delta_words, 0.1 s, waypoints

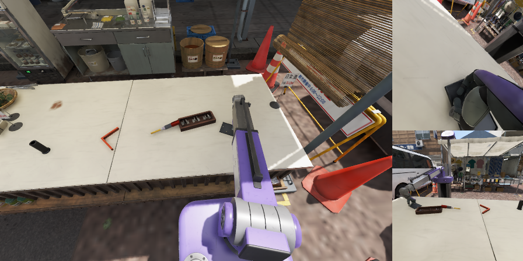R 298 893 665, -4 98 19, 18 20 -96, 0, tips 18 36 104, 19 59 103, 7 37 87, -9 32 79, -18 32 70. Base. Head -5 54. Camera 1653, 0 81 59, 100 0 0

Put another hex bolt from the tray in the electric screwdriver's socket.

R down 2 away 1 tipaway 0t500500500i499502502m500500500r500500500l500500500 B500499500
